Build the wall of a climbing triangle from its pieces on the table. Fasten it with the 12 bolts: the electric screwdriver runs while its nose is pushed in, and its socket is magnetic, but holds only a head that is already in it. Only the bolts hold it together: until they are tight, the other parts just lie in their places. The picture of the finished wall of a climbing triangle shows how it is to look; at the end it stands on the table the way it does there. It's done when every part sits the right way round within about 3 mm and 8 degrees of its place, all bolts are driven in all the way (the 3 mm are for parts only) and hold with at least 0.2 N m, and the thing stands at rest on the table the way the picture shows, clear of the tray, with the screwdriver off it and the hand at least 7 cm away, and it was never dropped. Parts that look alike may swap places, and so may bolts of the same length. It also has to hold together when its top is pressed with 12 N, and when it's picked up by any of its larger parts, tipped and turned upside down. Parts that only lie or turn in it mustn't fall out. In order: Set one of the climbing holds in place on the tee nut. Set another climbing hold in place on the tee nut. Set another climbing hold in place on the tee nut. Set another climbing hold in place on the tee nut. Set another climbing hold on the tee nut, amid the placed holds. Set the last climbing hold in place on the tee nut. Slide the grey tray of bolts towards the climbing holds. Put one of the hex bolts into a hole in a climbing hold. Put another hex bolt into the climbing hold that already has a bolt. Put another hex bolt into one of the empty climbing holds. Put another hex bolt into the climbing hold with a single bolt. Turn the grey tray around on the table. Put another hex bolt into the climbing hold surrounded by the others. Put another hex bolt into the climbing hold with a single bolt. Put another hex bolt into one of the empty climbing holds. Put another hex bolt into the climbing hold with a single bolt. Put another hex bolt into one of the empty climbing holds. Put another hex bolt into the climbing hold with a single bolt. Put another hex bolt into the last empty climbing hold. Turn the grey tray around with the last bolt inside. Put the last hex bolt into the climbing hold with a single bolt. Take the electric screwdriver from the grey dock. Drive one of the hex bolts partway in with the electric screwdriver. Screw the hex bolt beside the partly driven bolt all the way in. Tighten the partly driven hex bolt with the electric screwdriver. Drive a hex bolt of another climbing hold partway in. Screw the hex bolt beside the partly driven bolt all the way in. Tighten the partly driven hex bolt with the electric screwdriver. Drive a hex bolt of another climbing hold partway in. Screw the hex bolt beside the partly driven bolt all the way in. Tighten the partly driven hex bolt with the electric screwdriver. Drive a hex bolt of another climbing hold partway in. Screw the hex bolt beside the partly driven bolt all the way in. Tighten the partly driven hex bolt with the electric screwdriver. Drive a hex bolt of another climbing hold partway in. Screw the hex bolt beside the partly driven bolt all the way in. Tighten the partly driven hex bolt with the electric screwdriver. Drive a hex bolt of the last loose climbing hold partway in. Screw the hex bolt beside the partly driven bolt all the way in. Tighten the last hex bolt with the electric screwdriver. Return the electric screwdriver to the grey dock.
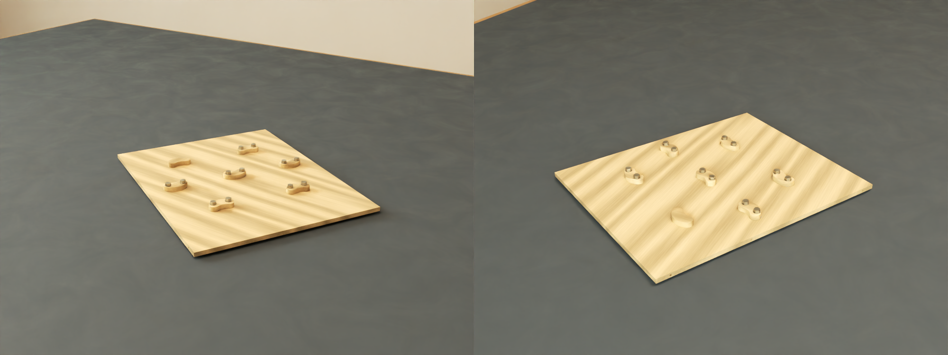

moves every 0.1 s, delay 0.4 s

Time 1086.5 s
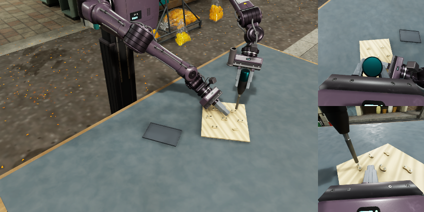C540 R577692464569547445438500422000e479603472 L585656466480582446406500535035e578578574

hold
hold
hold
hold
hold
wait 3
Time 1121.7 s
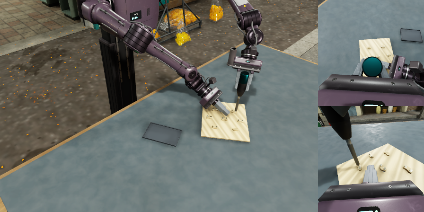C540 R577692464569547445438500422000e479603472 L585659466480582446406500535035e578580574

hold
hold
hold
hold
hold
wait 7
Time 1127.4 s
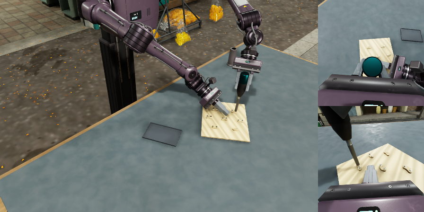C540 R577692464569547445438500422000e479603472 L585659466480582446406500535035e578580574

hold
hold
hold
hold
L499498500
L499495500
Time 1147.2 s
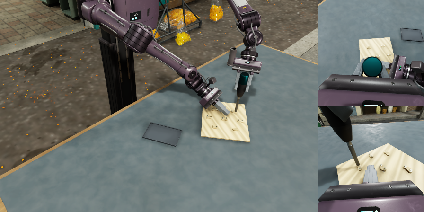C540 R577692464569547445438500422000e479603471 L585660466480582446406500535035e578581573

hold
hold
hold
hold
L500505500
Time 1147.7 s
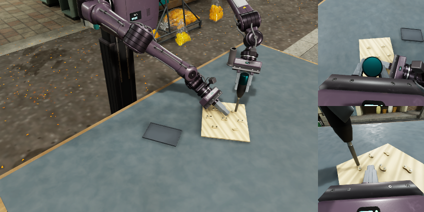C540 R577692464569547445438500422000e479603471 L585660466480582446406500535035e578581573

hold
L499505500
hold
hold
hold
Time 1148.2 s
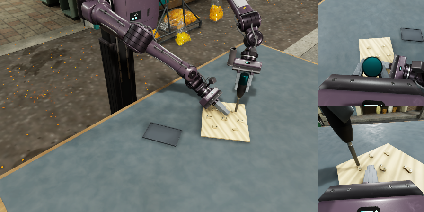C540 R577692464569547445438500422000e479603471 L585661466480582446406499535035e578581573

L499504501
hold
L499505500
hold
hold
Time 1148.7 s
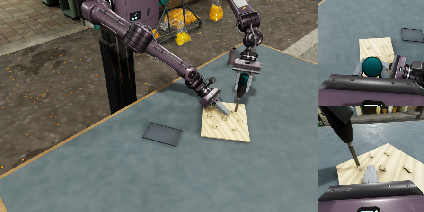C540 R577692464569547445438500422000e479603471 L585661465480582446406500534035e578581573

L499502500
L500498500
L500498500
L500499500
hold
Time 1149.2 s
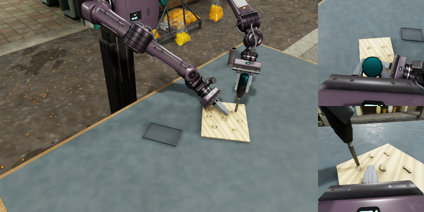C540 R577692464569547445438500422000e479603471 L585661466480582446406500535035e578581573

hold
hold
hold
hold
hold
hold
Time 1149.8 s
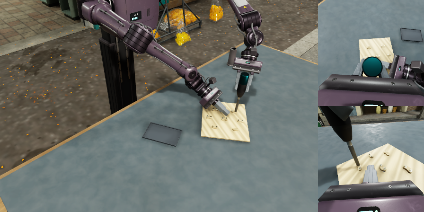C540 R577692464569547445438500422000e478603471 L585660465480582446406499535035e578580573

hold
hold
hold
hold
hold
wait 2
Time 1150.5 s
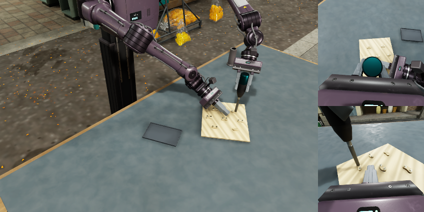C540 R577692464569547445438500422000e478603471 L585660465480582446406499535035e578580573

hold
hold
hold
hold
hold
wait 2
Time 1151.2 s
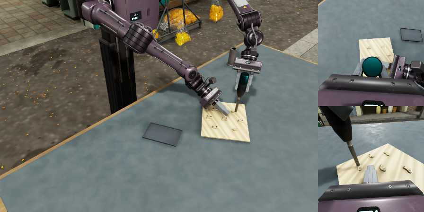C540 R577692464569547445438500422000e478603471 L585660465480582446406499535035e578580573

hold
hold
hold
hold
hold
hold
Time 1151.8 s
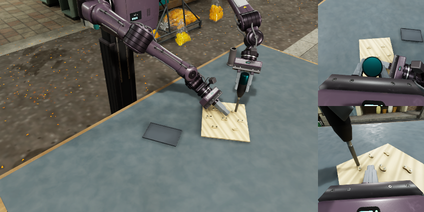C540 R577692464569547445438500422000e478603471 L585660465480582446406499535035e578580573

hold
hold
hold
hold
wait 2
L499494500
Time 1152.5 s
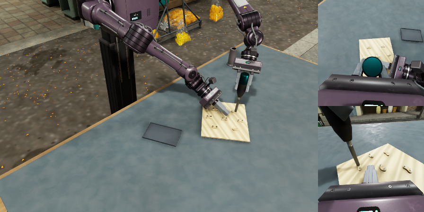C540 R577692464569547445438500422000e478603471 L585660465480582446406499535035e578580573

L499490501
L500487500
L500490499
L499493499
R497507501
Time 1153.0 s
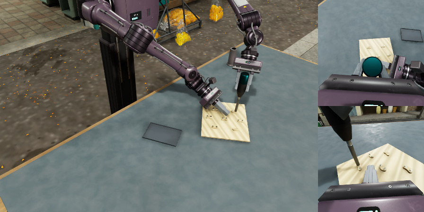C540 R577692464569547445438500422000e478603471 L585659465480582446406500535035e578580574

R496502501 L499499500
R496497501
R498489500
R499482500501499501500 L498498501
R497485500501496503500
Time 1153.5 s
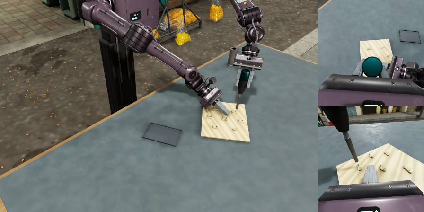C540 R577692464569547445438500422000e478603471 L586656465480582446406500535035e578578574

R495492498501493505500
R494499495502488507500e487490487
R493501493504483509500e479493482 L498499501
R491501493504479509500e475494480 L492498502
R490500494504476507500e474497481 L485497504
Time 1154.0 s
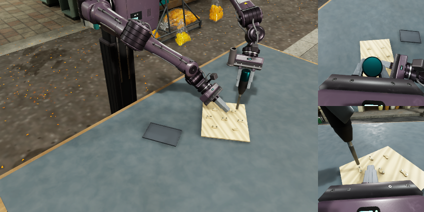C540 R576686464570552450443498418000e476596467 L586656465480582446406500535035e578578574

R491500495504475506500e474503484 L476496506e501499504
R492499494503474504500e476507487 L468495506
R490500494503474501500e479512490 L464496506
R489501494503474499500e482515493 L465498506
R491499493503475497500 L473495503
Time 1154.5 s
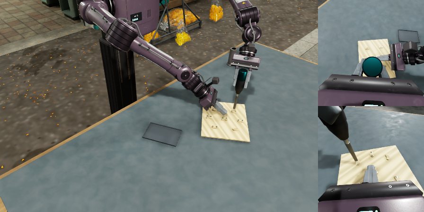C540 R572687460574564479475497403000e465593459 L582656466480582447406500535035e578578576

R491500494504475495500 L482498503
R491499494504476493500 L491498502
R491498495503477491500
R492497496503480491500
R494497497503484492500 L499499502
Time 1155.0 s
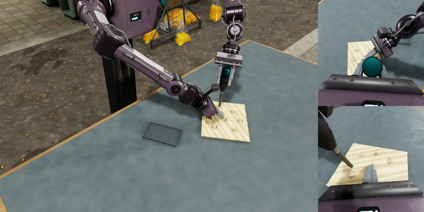C540 R568687457574564519523502403000e454597453 L565654468480582446406500535035e579576579

R496501499502490494500
R496506500501495496500
R497508501
R498508501500499499500
R499504501
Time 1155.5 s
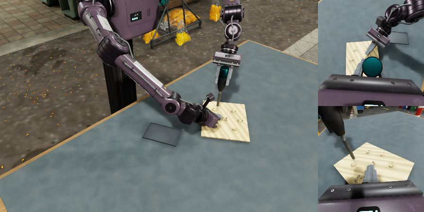C540 R564687453570551549557501418000e456606456 L564654469480582446406500535035e579576580

hold
hold
hold
R498499501
hold
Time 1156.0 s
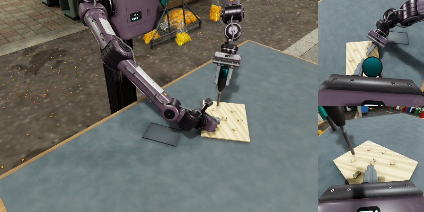C540 R564691453570549552560500420000e458613459 L564654469480582446406500535035e579576580

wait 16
R499500502 L499499501
R499502502 L499500501
R499503501 L499501501
R499503501 L499501502
R498504502 L499501502
R497505502 L499501501
L499501500
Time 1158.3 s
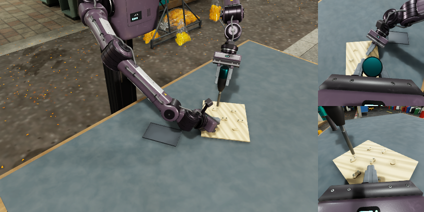C540 R564691453570549552560500420000e458613459 L564655469480582446406500535035e579577580

L499501500
R498506502500501501500
hold
R497506502
hold
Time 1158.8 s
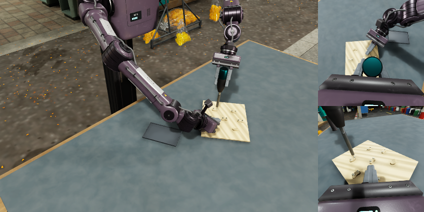C540 R564692453571548552560499420000e459615460 L564656469480582446406500535035e579577579

hold
hold
hold
hold
hold
hold
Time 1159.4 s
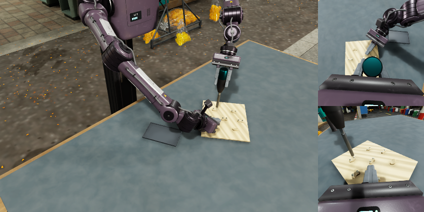C540 R564692453571547552559499420000e459615460 L564656469480582446406500535035e579578579

hold
hold
hold
hold
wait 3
L498499501
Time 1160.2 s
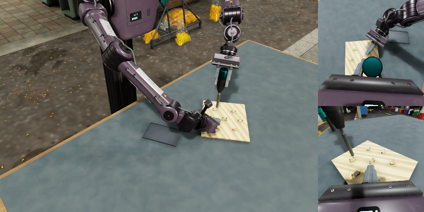C540 R564692453571547552559499420000e459615460 L564656469480582446406500535035e579578579

L495499501
L491499502
L490498503
L491498502
hold
L498499501
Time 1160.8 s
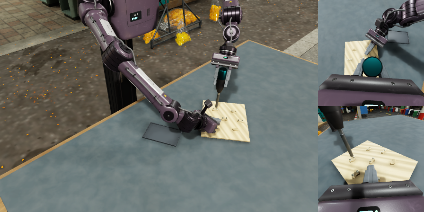C540 R564692453571547552559499420000e459615460 L562656469480582446406500535035e579578579

hold
hold
hold
hold
hold
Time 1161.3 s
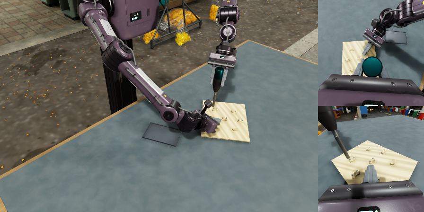C540 R564692453571547552559499419000e459615461 L559656470480582446406500535035e579578580

hold
hold
hold
hold
hold
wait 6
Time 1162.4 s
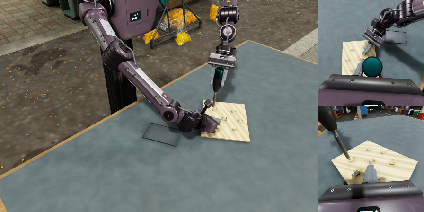C540 R564692453571547552559499419000e459615460 L560656470480582446406500535035e579578580

hold
hold
hold
hold
hold
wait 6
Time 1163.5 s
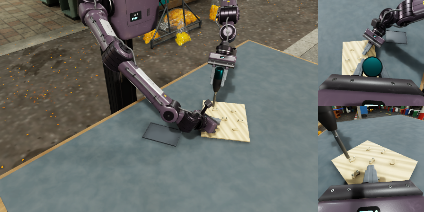C540 R564692453571547552559499419000e459615460 L560656470480582446406500535035e579578580

hold
hold
hold
hold
hold
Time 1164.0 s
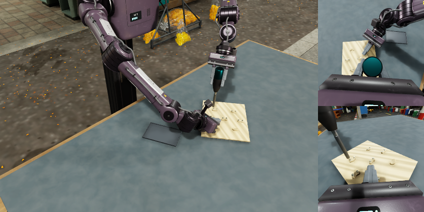C540 R564692453571547552559499419000e459615460 L560656470480582446406500535035e579578580

hold
hold
hold
hold
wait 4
L501499499
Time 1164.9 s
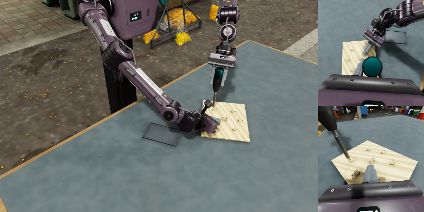C540 R564692453571547552559499419000e459615460 L560656470480582446406500535035e579578580

L503499496
L504500495
L504501495
L503503497
L500505499
L499505501
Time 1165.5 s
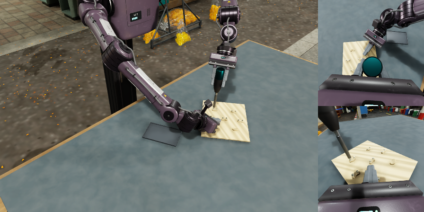C540 R564692453571547552559499419000e459615460 L561656469480582446406500535035e579578579

L500502501
L500500501
L499499502
L498498503
L498498503
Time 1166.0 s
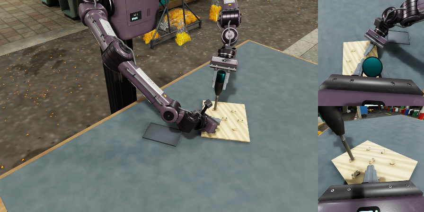C540 R564692453571547552559499419000e459615460 L561659468480582446406500535035e579579577

hold
hold
L499497500
L499495499
L498493500
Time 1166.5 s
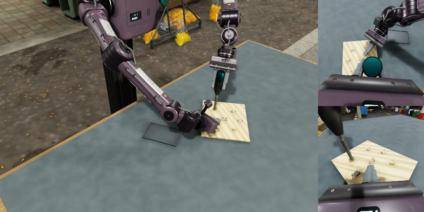C540 R564692453571547552559499419000e459615460 L561659468480582446406500535035e579579578

L497494503
L496495504
L496496504
L497497503
hold
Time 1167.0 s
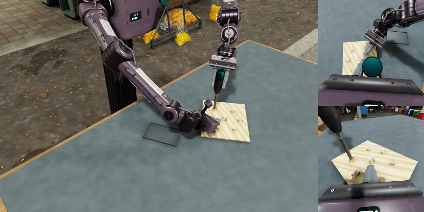C540 R564692453571547552559499419000e459615460 L560657468480582446406500535035e579578578

hold
hold
hold
hold
hold
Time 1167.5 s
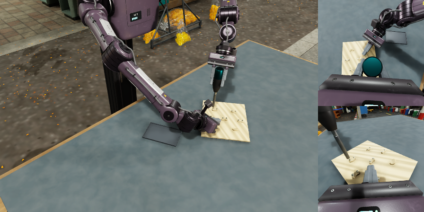C540 R564692453571547552559499419000e459615460 L559656470480582446406500535035e579578579

hold
hold
hold
hold
hold
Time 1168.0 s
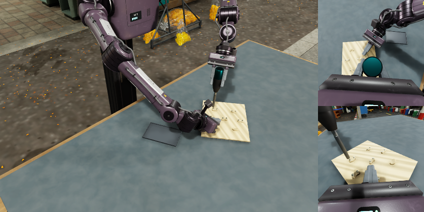C540 R564692453571547552559499419000e459615460 L559656470480582446406500535035e579578579

hold
hold
hold
hold
hold
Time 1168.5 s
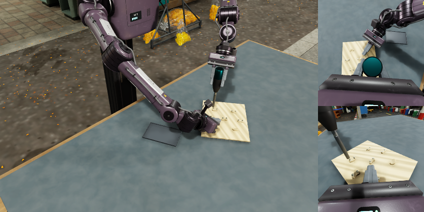C540 R564692453571547552559499419000e459615460 L559656470480582446406500535035e579578579

hold
hold
hold
hold
hold
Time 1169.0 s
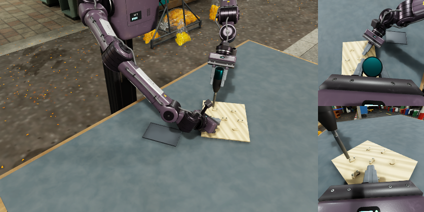C540 R564692453571547552559499419000e459615460 L559656470480582446406500535035e579578579

hold
hold
hold
hold
hold
